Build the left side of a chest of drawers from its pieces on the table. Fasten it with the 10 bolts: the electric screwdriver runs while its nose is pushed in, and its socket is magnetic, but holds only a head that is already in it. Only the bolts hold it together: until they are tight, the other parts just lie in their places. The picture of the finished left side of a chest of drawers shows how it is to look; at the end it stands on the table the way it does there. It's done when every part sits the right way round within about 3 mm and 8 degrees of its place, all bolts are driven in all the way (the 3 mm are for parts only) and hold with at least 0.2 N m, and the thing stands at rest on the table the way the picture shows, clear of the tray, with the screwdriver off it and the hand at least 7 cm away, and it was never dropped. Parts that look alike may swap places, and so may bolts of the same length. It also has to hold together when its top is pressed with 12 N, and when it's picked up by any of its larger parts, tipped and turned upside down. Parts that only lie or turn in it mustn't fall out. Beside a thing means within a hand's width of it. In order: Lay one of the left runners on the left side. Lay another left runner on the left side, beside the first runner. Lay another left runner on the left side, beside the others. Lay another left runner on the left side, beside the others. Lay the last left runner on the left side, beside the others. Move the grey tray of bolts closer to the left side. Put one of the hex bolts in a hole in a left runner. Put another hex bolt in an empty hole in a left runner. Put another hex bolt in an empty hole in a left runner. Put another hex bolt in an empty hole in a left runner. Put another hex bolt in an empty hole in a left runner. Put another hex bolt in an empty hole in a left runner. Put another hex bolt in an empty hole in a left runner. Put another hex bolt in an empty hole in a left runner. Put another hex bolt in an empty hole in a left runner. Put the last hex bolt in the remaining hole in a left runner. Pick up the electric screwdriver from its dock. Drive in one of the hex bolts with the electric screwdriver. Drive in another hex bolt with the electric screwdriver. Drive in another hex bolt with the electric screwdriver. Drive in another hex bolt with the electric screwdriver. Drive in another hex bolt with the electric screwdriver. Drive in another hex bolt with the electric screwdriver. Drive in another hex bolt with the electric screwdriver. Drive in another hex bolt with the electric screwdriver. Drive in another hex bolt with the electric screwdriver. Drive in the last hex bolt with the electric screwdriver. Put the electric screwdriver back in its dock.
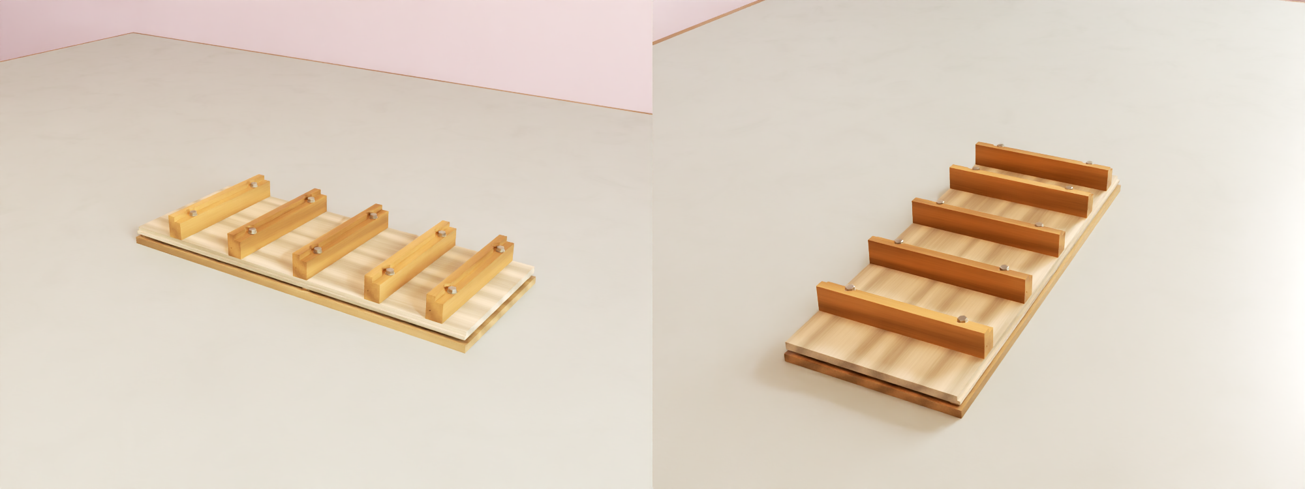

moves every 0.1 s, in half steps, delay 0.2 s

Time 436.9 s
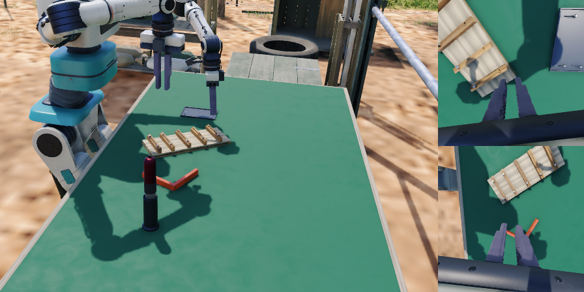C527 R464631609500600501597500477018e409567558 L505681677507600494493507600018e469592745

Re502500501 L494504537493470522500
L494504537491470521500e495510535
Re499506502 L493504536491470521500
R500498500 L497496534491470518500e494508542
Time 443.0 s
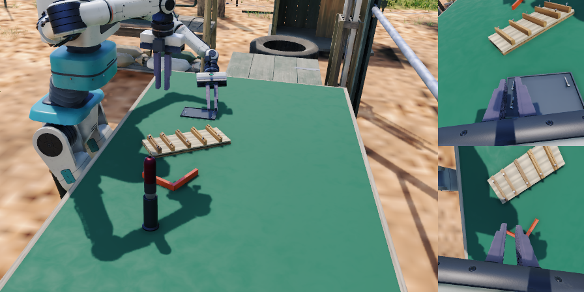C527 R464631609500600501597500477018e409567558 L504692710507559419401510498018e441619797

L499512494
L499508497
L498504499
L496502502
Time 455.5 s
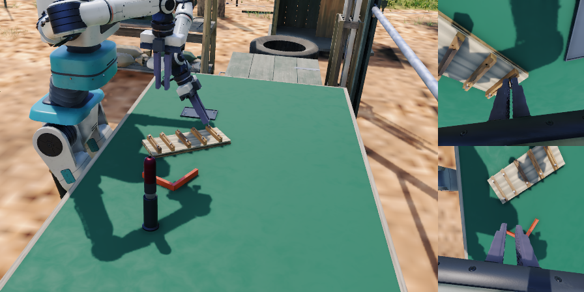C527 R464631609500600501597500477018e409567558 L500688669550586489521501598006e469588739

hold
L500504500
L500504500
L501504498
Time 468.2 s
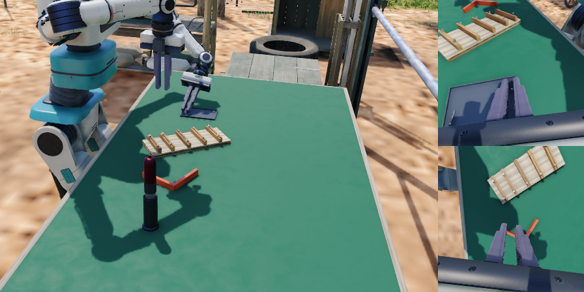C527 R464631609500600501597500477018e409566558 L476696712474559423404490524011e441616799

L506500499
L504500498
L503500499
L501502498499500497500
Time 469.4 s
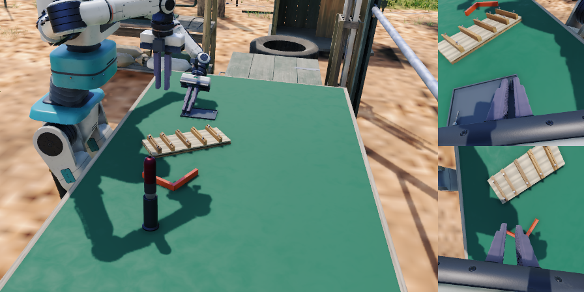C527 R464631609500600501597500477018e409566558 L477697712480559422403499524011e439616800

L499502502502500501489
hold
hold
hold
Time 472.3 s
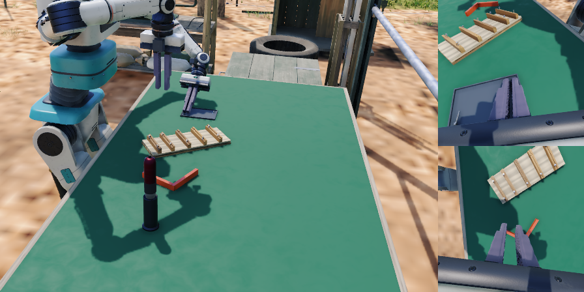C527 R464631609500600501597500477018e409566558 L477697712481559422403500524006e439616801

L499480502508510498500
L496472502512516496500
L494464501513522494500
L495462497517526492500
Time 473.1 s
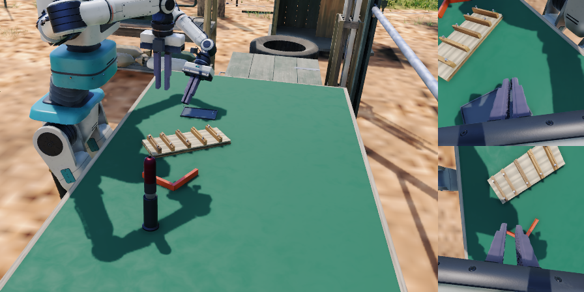C527 R464631609500600500597500477018e409566558 L475686711468574441412501548006e445608798

L494492469519528486500
L495496465517528485500
L493498464516530484500
L496496463516530484500
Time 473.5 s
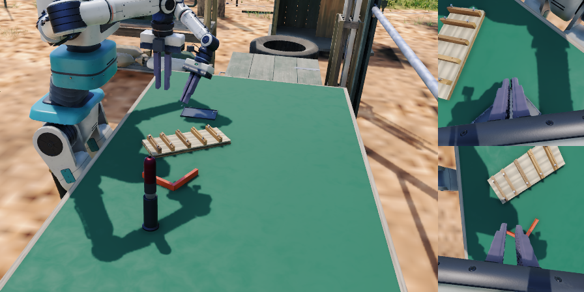C527 R464631609500600500597500477018e409566558 L474683705465585461426500567006e454602790

L496496463514528483500
L496498463512528482500e528476444
L496498463511528481500
L498496463512528479500
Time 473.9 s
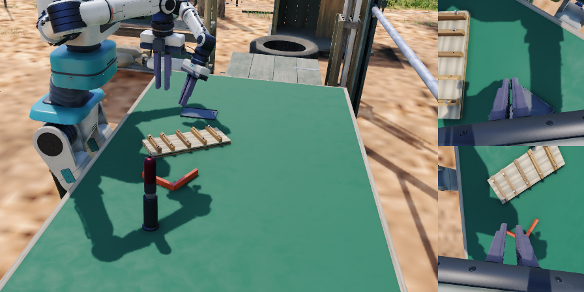C527 R464631609500600500597500477018e409566558 L472683697470593478443500582006e461598777

L498498463512530479500
L500496461509530479500
L497496462506528480500
L500494461506528477500
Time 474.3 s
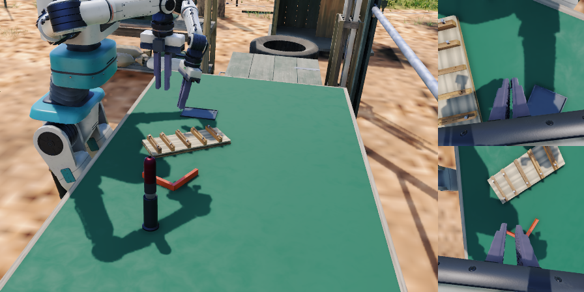C527 R464631609500600501597500477018e409566558 L472682689481598492463500593006e467594764

L501494460504528476500
L499494458503528478500e504478447
Re500502500 L497492457503530478500
L497492457503530478500e501482452
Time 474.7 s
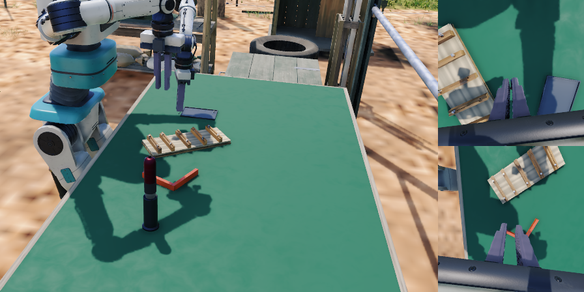C527 R464631609500600500597500477018e409566558 L472681680498600499484501599006e469590753

L500492457498528477500
L499496458497528479500
L498492456497528479500
L498494456496528478500
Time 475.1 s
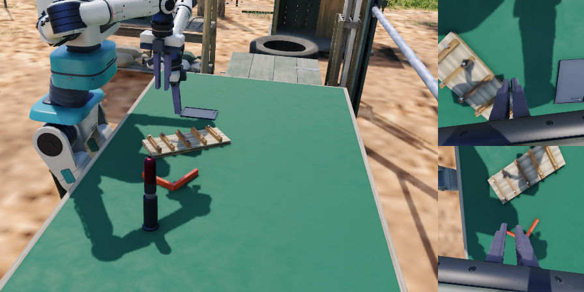C527 R464631609500600500597500477018e409567558 L472680671515599498507501600006e469586742

L500498457494530477500
L501502460494530477500
L499508466493528478500
L500516471492524483500e498502484
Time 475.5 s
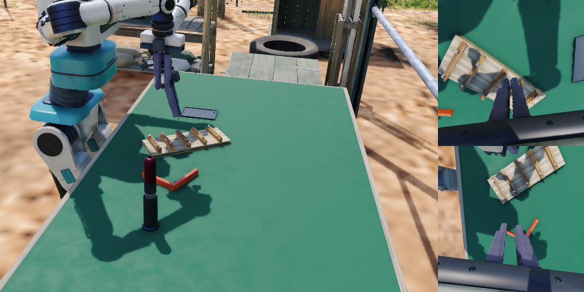C527 R464631609500600501597500477018e409567558 L471679661530595490529501596006e468584734

L501522481491522484500
L502524489493520486500
L501524496495516489500
L501522498496512492500
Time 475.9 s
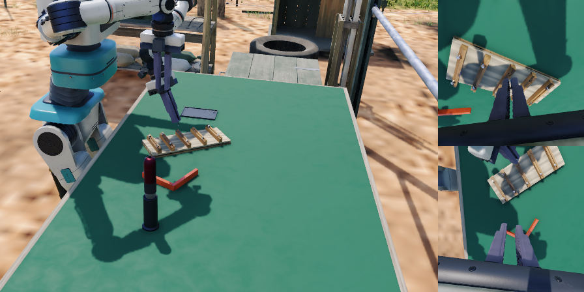C527 R464631609500600501597500477018e409566558 L472683656540589478546500589006e468585731

L501516498496508495500
L500510500
hold
hold
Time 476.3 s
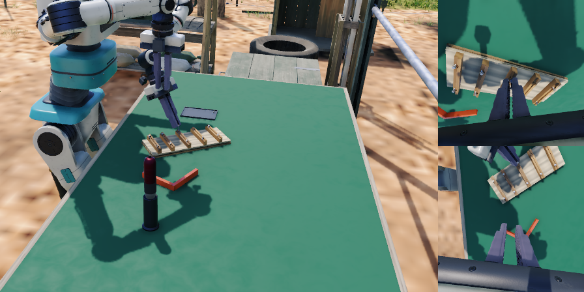C527 R464631609500600501597500477018e409566558 L472687655543586472553501585006e468589732

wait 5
L500502500
hold
hold
hold
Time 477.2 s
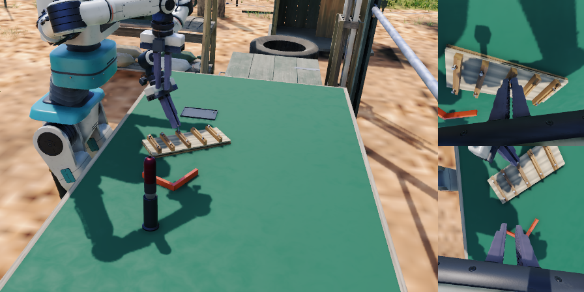C527 R464631609500600501597500477018e409566558 L472688655543586472553501585006e468590732

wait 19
L498504499
L497506498
hold
L500502500
L501504498
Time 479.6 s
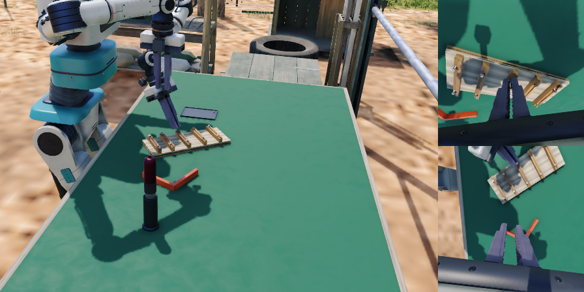C527 R464631609500600501597500477018e409566558 L472688655543586472553501585006e468590731

hold
L499502497
L499502497
L501504498
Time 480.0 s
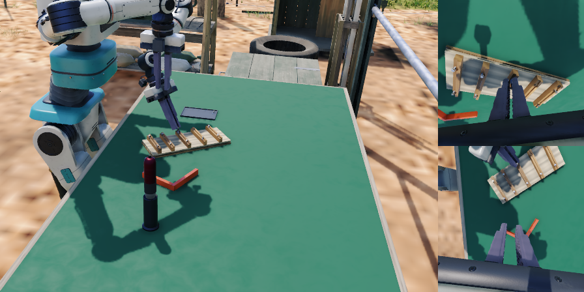C527 R464631609500600501597500477018e409566558 L472689655543586472553501585006e468591731

L500506500498502499500
hold
hold
hold
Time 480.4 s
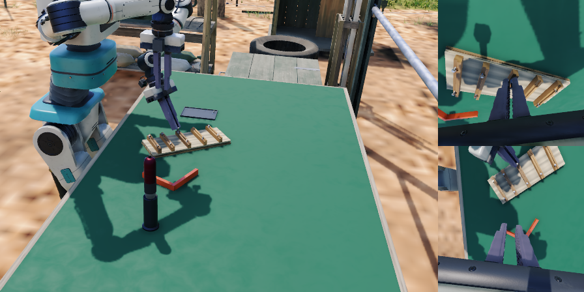C527 R464631609500600501597500477018e409566558 L472689655543586472554501584006e468591731

hold
hold
hold
hold
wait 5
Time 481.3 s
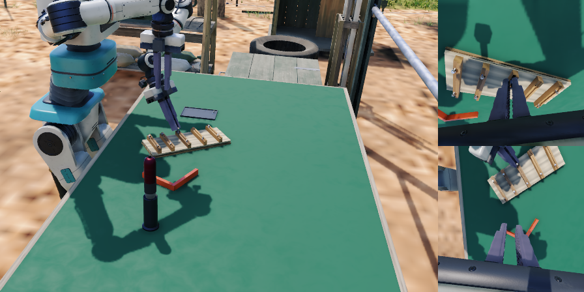C527 R464631609500600501597500477018e409566558 L472690655543586472554501584006e468592731

hold
hold
hold
hold
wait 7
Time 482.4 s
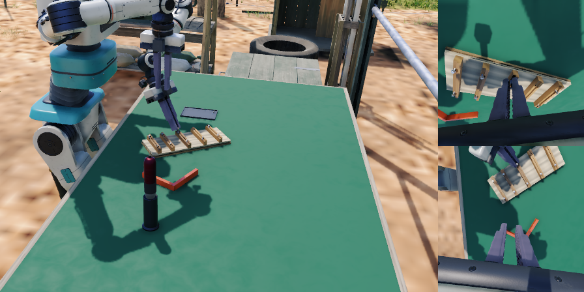C527 R464631609500600501597500477018e409566558 L472690655543586472554501584006e468592731

hold
hold
hold
hold
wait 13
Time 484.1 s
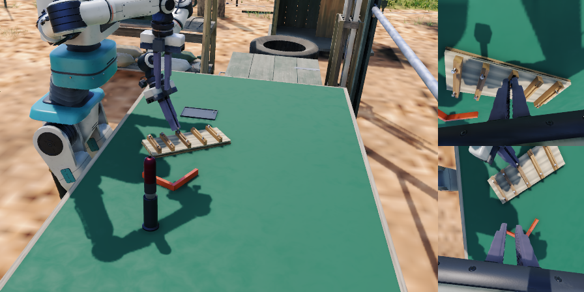C527 R464631609500600501597500477018e409566558 L472690655543586472554501584006e468592731

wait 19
L501502498
L501504498500500500515
L501502498500500500512
hold
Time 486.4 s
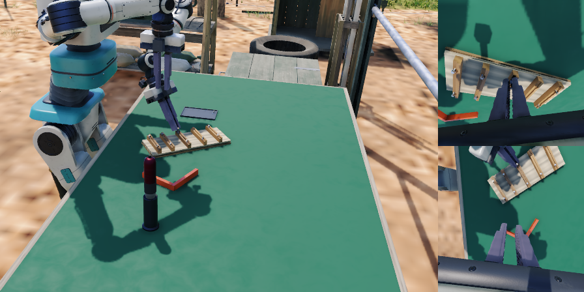C527 R464631609500600501597500477018e409566558 L472690655543586472554501584006e468592731

hold
hold
L499502502
L499496502
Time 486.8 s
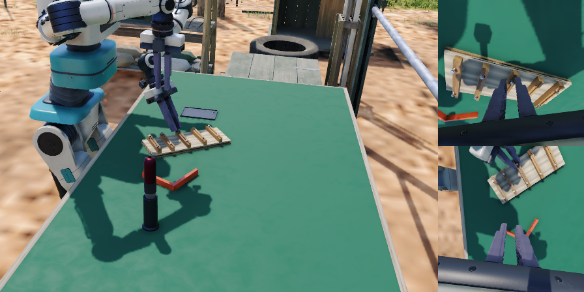C527 R464631609500600501597500477018e409566558 L472690654543586472554501584018e468592731

L500486500
L501470503502498501500e499472502
Re502500501 L502454508502496504500
L507452519503490509500
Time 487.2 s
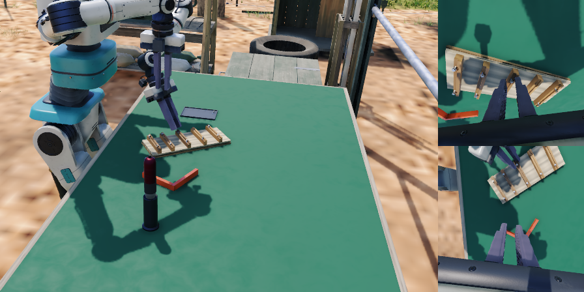C527 R464631609500600501597500477018e409566558 L472688654543586472554501584018e468591731

L514464536506480513500
L516482544507474519500
L518494548507472522500
L520504549506472523500
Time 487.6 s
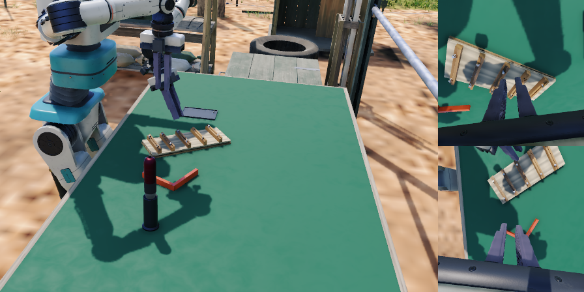C527 R464631609500600501597500477018e409566558 L474679660539590479544502590018e468582735

L518508548506472523500
L518508546504470522500
L516506544502470523500
L515506546500472522500
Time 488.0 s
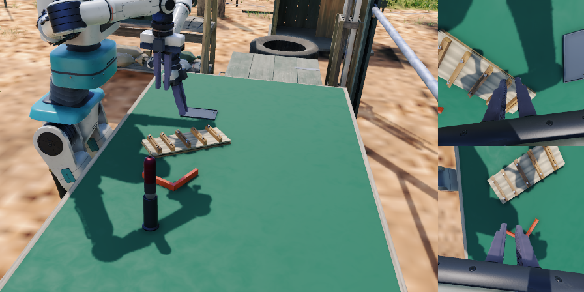C527 R464631609500600501597500477018e409566558 L478680671525596490523504597018e469582743

L514506543500472522500e499508538
Re502500501 L515506542499472523500
L517506543497472522500
L516506544496470521500
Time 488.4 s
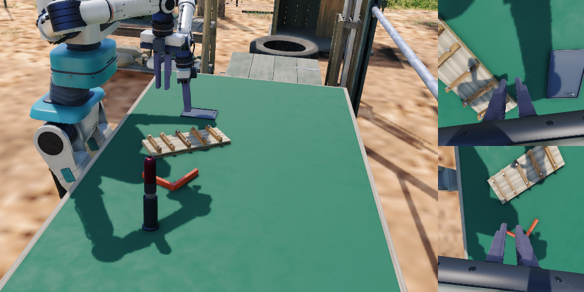C527 R464631609501600501597500477018e409566558 L481680680510599494500506600018e469585752

L518502541494470520500e491508542
Re502498501 L515504542493472522500
L518502538491472521500
L519502539489470519500
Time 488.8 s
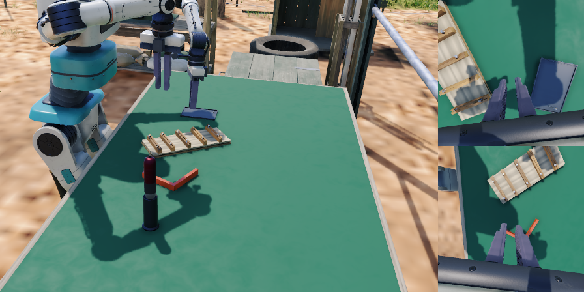C527 R464632609500600501597500477018e409567558 L484682690495599490476508597018e467588762

L517506540491470521500
L520502538489472519500
L519502537488472518500
L518502538486470517500
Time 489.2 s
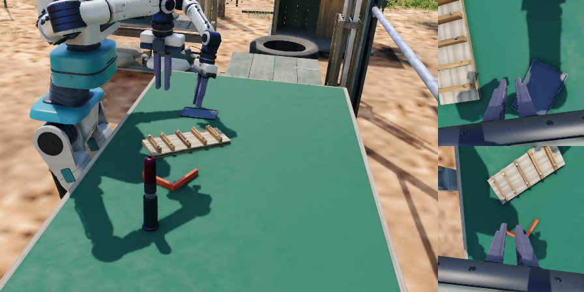C527 R464631609500600501597500477018e409566558 L489682698483596480454510588018e464591771

L520500535486470514500
L520502535486472514500
L520502535486472514500
L520502538484470513500
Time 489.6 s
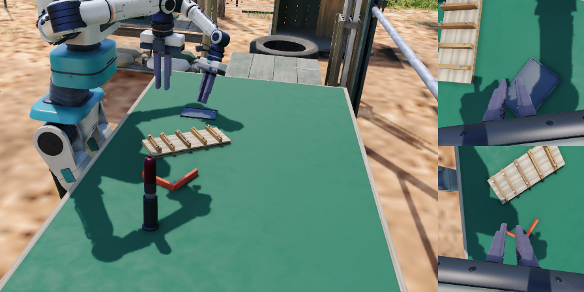C527 R464631609500600501597500477018e409566558 L493682707477591465434512574018e460596780

L522502536482470512500
L522502536482472512500
L522502536482472512500
L522504532481470511500
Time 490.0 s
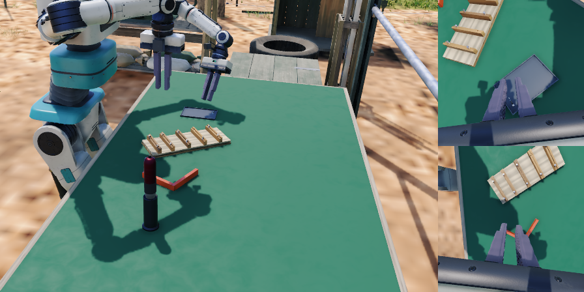C527 R464631609500600501597500477018e409566558 L498683715478583449418512556018e455601788

L522506529480470508500
L519512522481472507500
L518516512481472507500
L515522503482474505500
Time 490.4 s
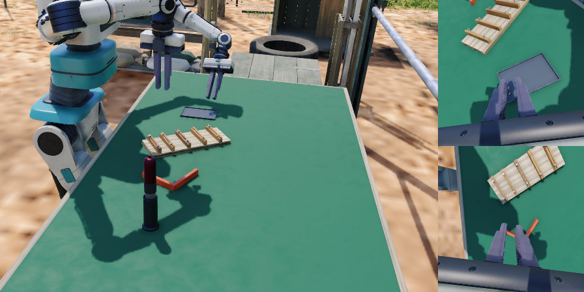C527 R464631609500600501597500477018e409566558 L503684722485572433407512534018e450606793

L509526497485478504500
L504524493488482504500
L503522492492486502500
L503518492493490500500e489524502
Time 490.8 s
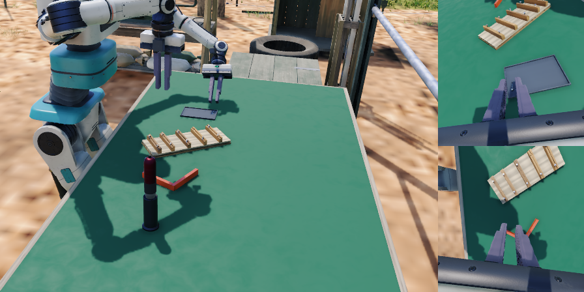C527 R464631609500600501597500477018e409566558 L505689722495563422402511515018e446612796

L502512494496494499500
L502506497
hold
L498500499499500502500
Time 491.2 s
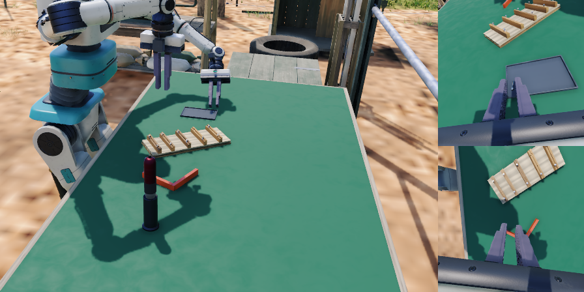C527 R464631609500600501597500477018e409566558 L506692721500559420401511508018e443617796

hold
L500500500
hold
hold
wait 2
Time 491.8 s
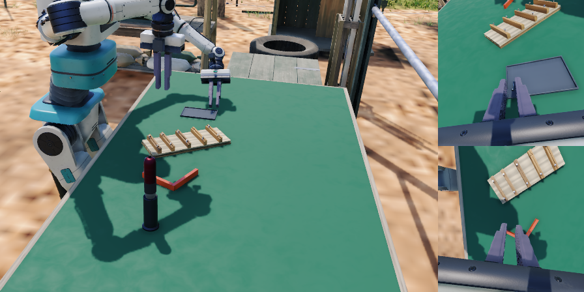C527 R464631609500600501597500477018e409566558 L506692720500559419401511508018e443617796

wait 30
L501502498500500500493
L501508496
L500512493
L500512493e498516496
L501512496
L498512499
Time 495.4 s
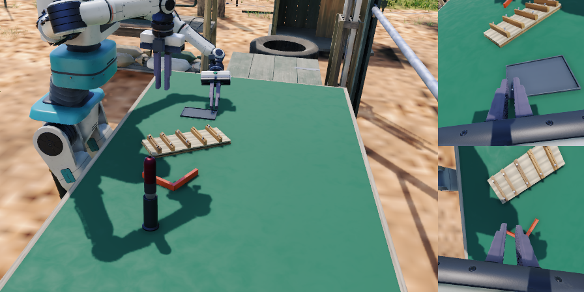C527 R464631609500600501597500477018e409566558 L506694719500559419401511508011e444618795

L500508500
L497504501e493508500
hold
L496500502
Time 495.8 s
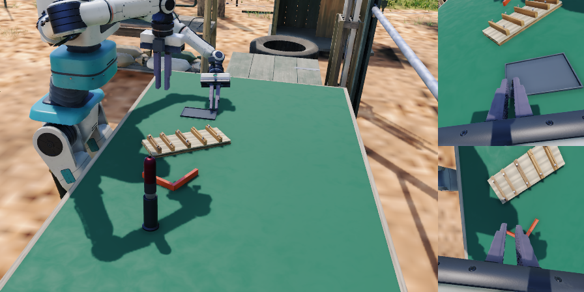C527 R464631609500600501597500477018e409567558 L506696719500559419401511508011e444621794

L494500501
L494500501
L497500501
L498502499501500503500
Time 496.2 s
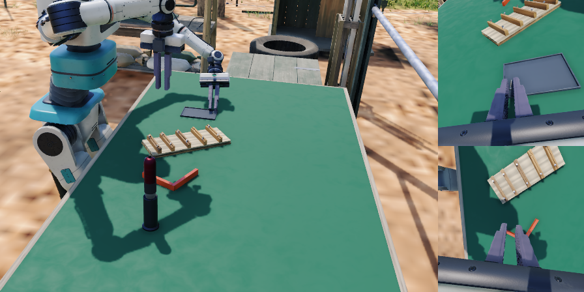C527 R464631609500600501597500477018e409567558 L505696719500559419401511508011e442621795

L498502499501500506500
L501502498502500508500
L502504501501500510500
L500504500501500510500
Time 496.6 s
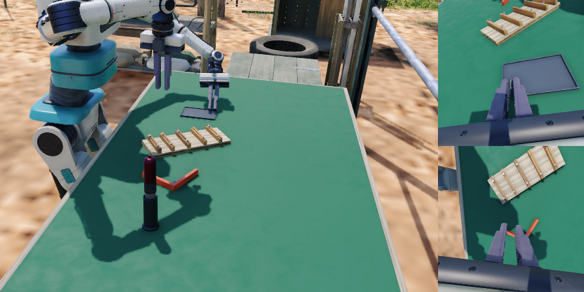C527 R464631609500600501597500477018e409567558 L504696719499559420401508508011e443621795

L501502498502500508500
L500502500501500506500
hold
hold
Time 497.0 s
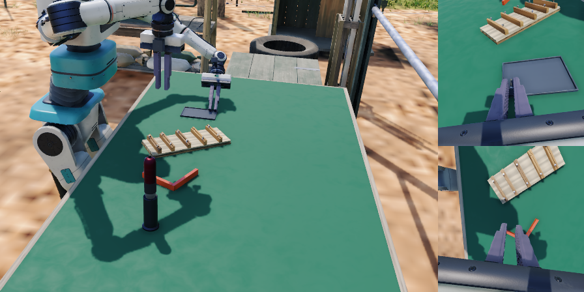C527 R464631609500600501597500477018e409567558 L505697719494560420400501508011e445622792

L500502500500500500489
hold
hold
hold
hold
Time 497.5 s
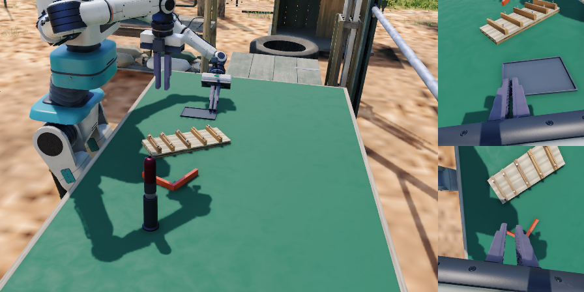C527 R464631609500600501597500477018e409567558 L505697719494559420400500508006e445622791

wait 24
L500498500503502499500
L500492500506506499500
L499480502508510498500
L496470502511514498500
L496462499517520497500
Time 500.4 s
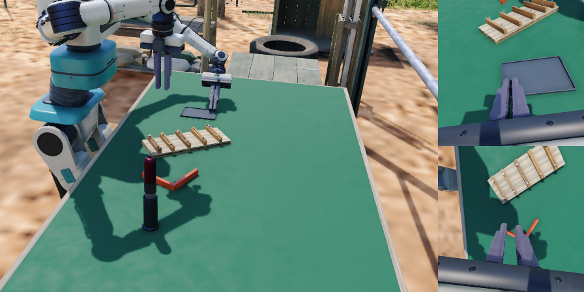C527 R464631609500600501597500477018e409567558 L505696719493561421400501510006e446621791

L494462494521524497500
L490466486522528496500
L487474479523528494500
L486480474523528491500
